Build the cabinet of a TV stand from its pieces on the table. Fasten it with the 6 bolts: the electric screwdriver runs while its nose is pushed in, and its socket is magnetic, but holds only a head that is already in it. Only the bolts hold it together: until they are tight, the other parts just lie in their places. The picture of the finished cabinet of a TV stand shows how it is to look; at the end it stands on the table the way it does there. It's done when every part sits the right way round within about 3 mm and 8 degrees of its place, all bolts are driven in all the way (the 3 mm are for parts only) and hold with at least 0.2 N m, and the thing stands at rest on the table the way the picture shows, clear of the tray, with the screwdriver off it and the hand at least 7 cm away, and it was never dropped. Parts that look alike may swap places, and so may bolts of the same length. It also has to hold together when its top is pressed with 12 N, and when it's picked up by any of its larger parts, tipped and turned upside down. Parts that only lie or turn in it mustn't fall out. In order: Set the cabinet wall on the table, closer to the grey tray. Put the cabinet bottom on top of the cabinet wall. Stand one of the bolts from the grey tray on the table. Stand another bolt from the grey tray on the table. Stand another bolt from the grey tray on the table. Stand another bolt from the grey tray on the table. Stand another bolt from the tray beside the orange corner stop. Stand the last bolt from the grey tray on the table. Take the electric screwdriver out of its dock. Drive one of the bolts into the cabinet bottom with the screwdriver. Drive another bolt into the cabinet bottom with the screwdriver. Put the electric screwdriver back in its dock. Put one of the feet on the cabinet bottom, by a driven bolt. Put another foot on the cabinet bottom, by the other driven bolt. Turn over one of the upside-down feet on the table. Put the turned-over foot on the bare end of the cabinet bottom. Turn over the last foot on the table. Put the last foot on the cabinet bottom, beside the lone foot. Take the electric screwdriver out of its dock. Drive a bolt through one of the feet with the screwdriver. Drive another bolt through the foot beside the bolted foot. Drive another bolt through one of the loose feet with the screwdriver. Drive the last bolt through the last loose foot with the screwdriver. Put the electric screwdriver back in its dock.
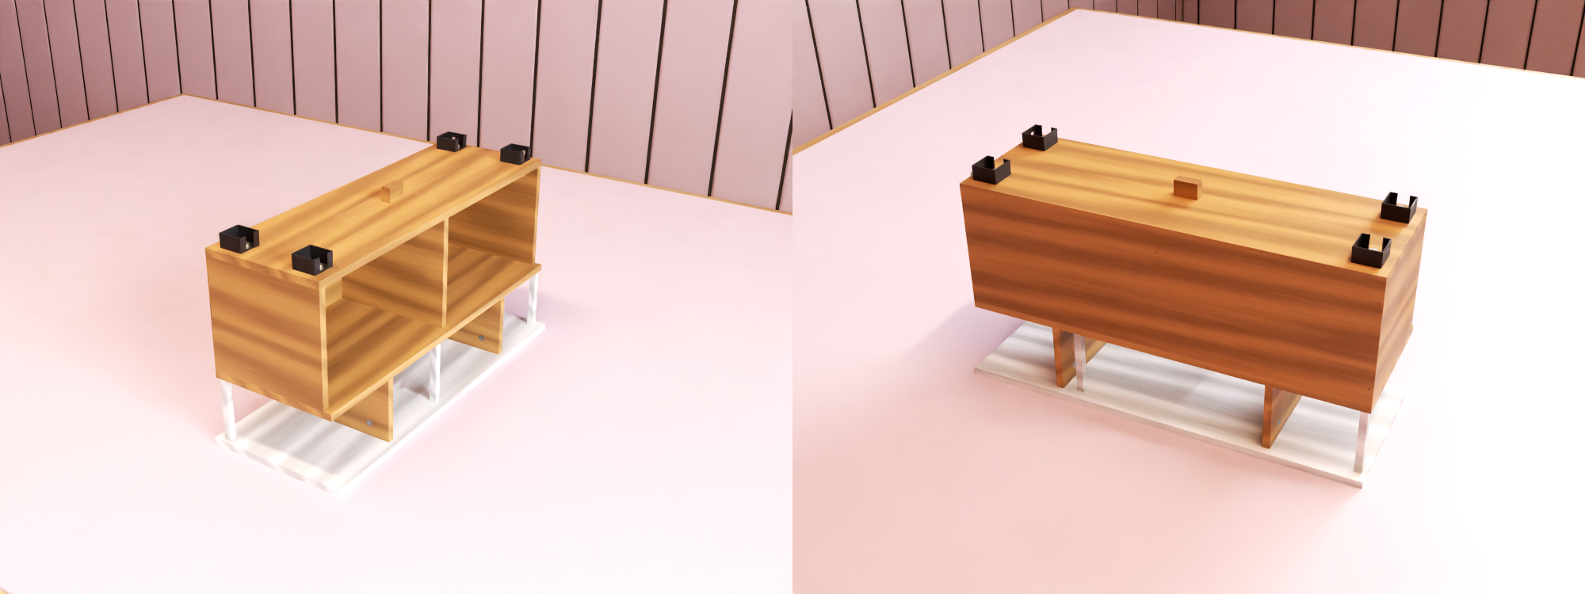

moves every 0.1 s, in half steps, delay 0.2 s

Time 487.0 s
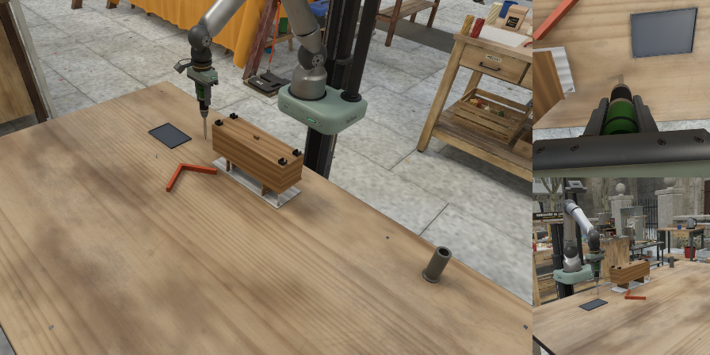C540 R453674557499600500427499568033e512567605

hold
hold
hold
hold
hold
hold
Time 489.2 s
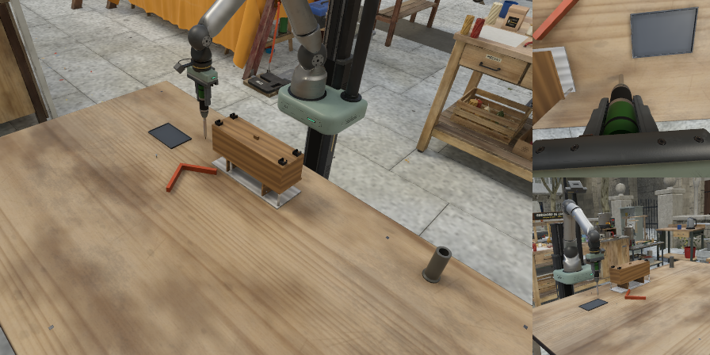C540 R453674557499600500427499568033e512567605

R502480498
R507470495
R514456488
R521442483
R528430478
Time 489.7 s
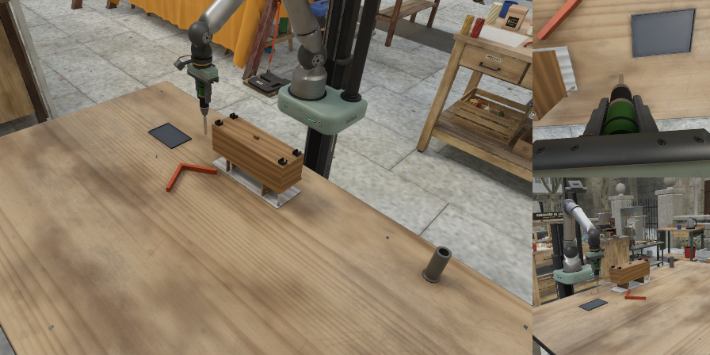C540 R453671557499600500427499568033e514566606

R536422473
R543416468
R546412464
R546412462
R548416461498500500500
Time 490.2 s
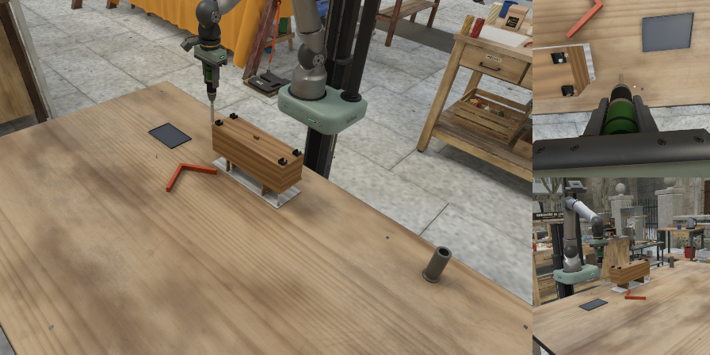C540 R462651550499600500427499568033e524562607

R553426459
R555438458
R553458455
R549478459
R539494467
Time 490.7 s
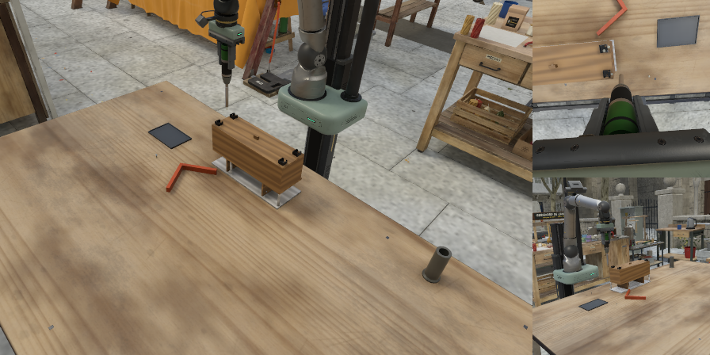C540 R476629539499600499427500568033e533560608

R530504474
R518508485
R507508495
hold
hold
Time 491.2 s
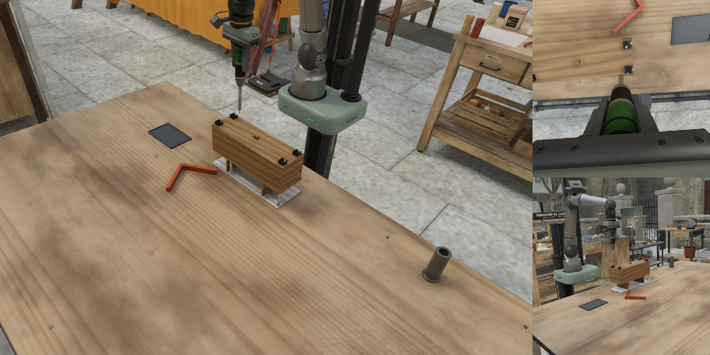C540 R486628530499600499427500568033e534560606

R500498500
hold
hold
hold
hold
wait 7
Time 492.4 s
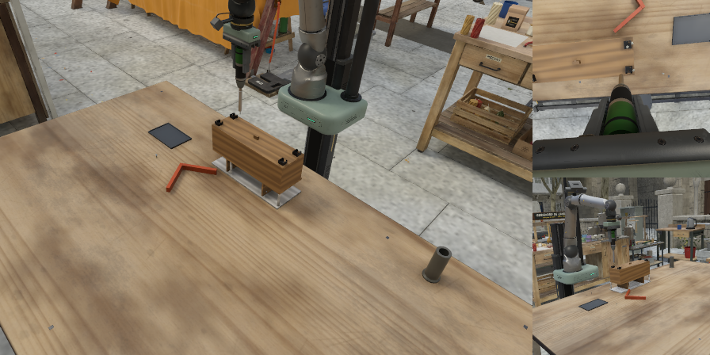C540 R486629530499600499427500568033e534560606

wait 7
R498498502
R484502510
R473506518
R475504517
R489500508
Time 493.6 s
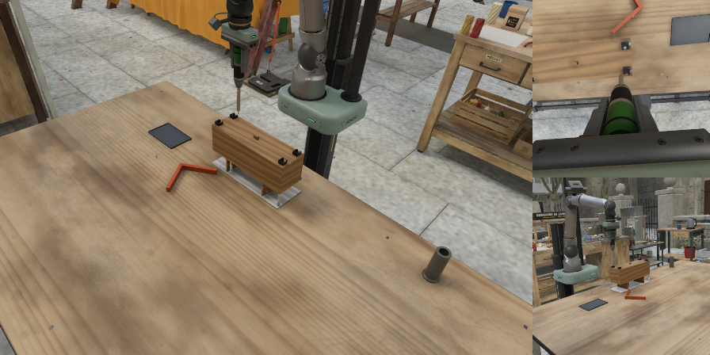C540 R484629532499600499427500568033e534560606

hold
hold
R500498500
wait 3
R500500500
R498510500
R498520500500500498500
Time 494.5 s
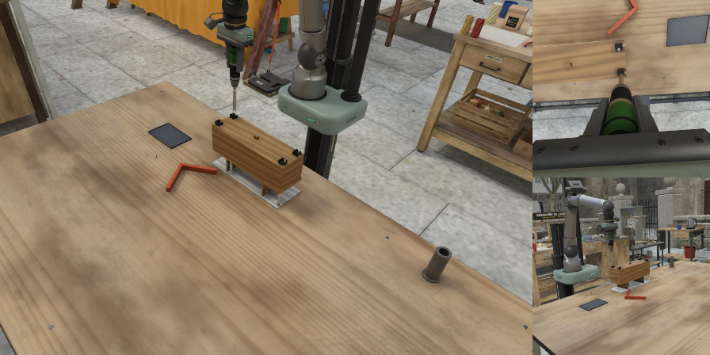C540 R482630533499600499427500568033e533560606

R500520500
R500510502
hold
hold
hold
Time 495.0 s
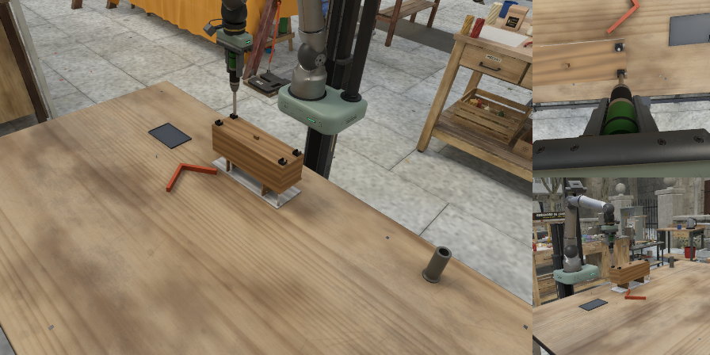C540 R481634533500600500427500568033e532560606

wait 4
R500500498
R499504496502500498500
hold
hold
hold
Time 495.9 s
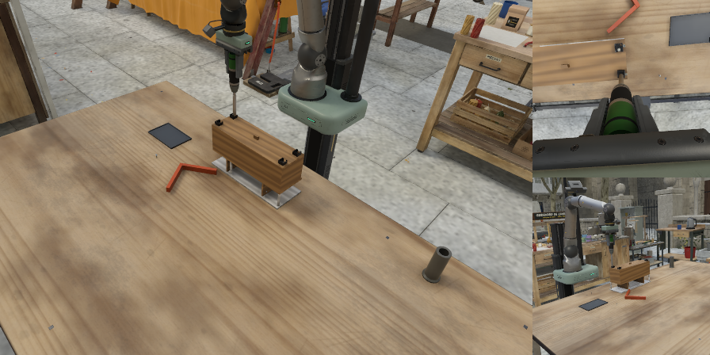C540 R481634533501600500427500568033e532560605

hold
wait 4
R500500500
R500504500
R500508500
R500508500
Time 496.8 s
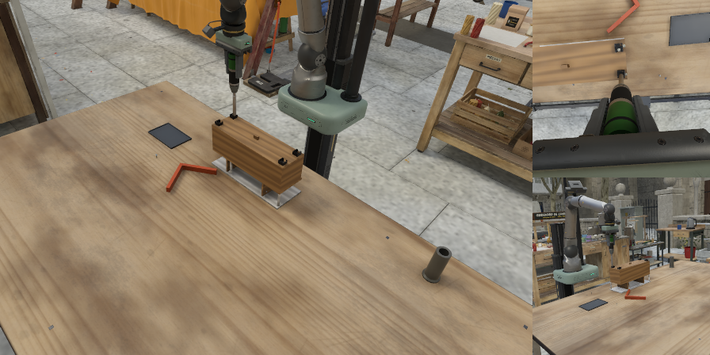C540 R481635533501600500427500568033e531560605

R500510500
hold
hold
R498508500
hold
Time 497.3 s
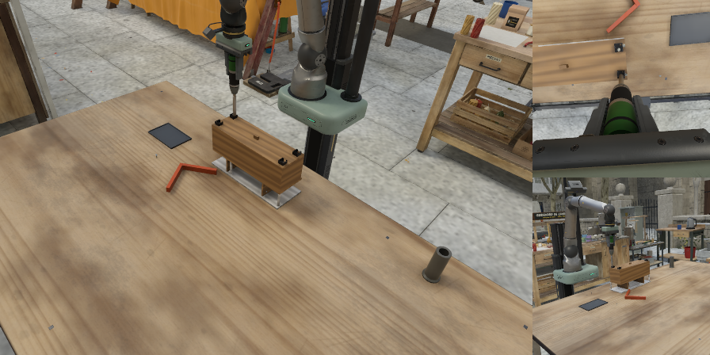C540 R481636533501600501427500568033e531560605

hold
R500508500
hold
hold
R498508500
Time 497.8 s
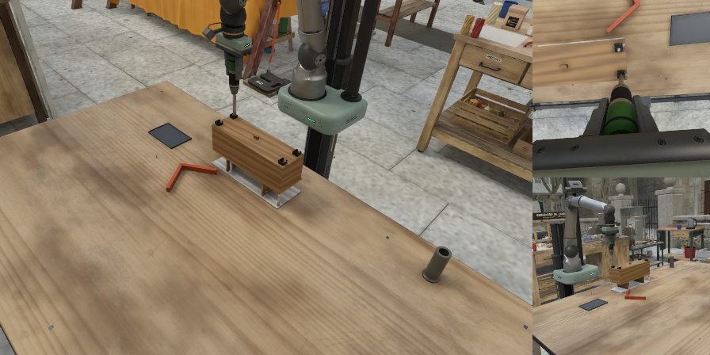C540 R481636533501600500427500568033e531561605

hold
R500508500
R500508500
hold
hold
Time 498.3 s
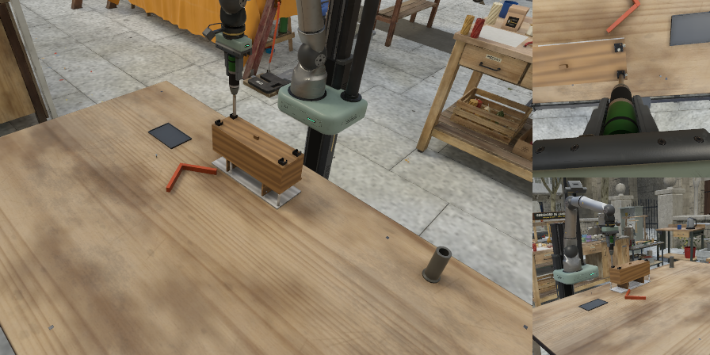C540 R481636533501600500427500568033e531561605

R498508500
hold
R500510500
R500508500
hold
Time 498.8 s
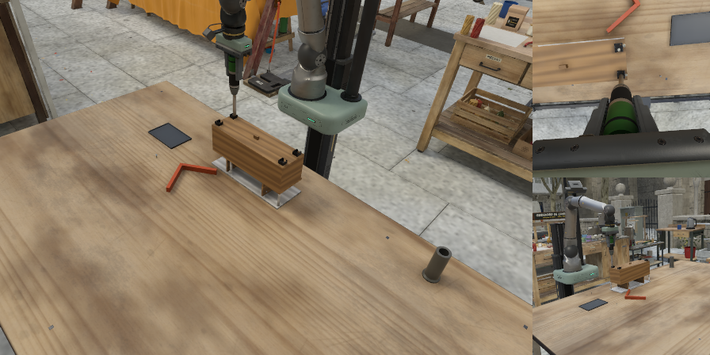C540 R481636533501600500427500568033e531561605

hold
R498510500
hold
R500508500
hold
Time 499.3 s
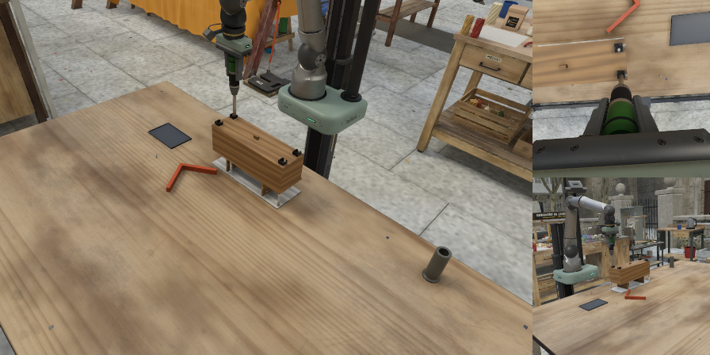C540 R481637533501600500427500568033e531561605

hold
hold
R498510500
hold
hold
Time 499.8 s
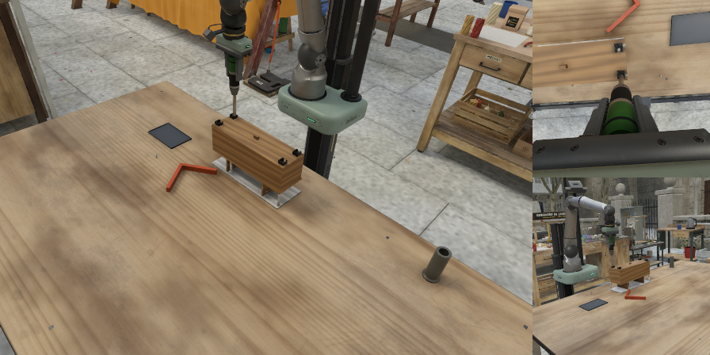C540 R481637533501600500427500568033e531561605

hold
hold
hold
hold
hold
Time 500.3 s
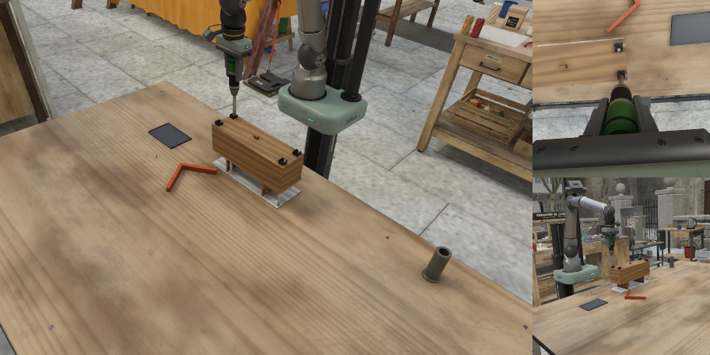C540 R481637533501600501427500568033e531561605

R500510500
hold
hold
hold
hold
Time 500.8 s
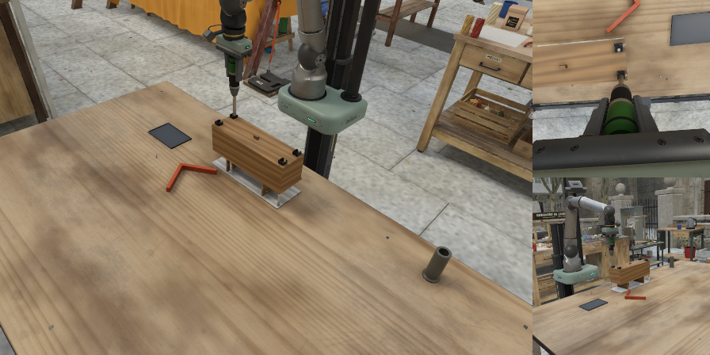C540 R481637533501600500427500568033e531561605

hold
hold
hold
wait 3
R498500502498494502500
R495492503498486502500
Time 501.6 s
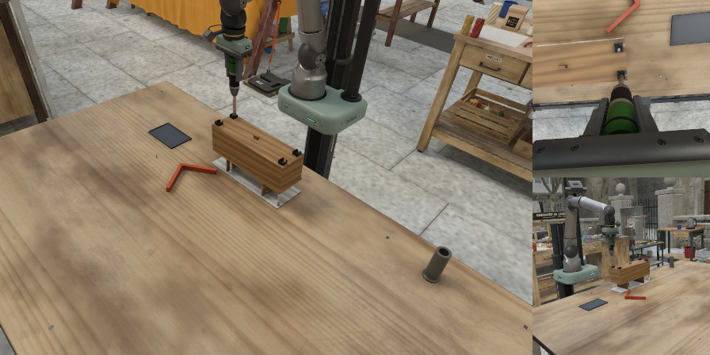C540 R481637533501600501427500568033e531561605

R495490505497486504500
hold
hold
hold
hold
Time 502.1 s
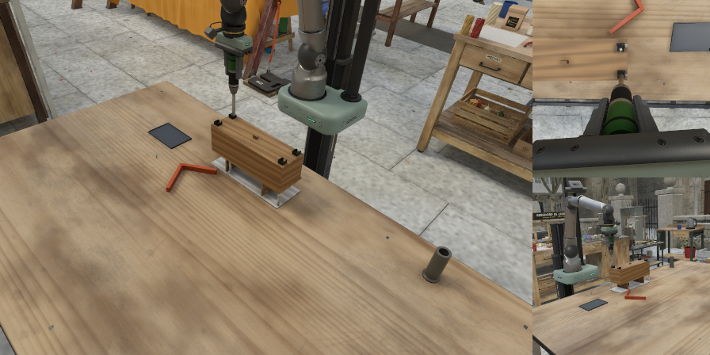C540 R481636534500600498421501562033e532560606

R500498500
hold
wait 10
R500496500
R502494500
R502490502
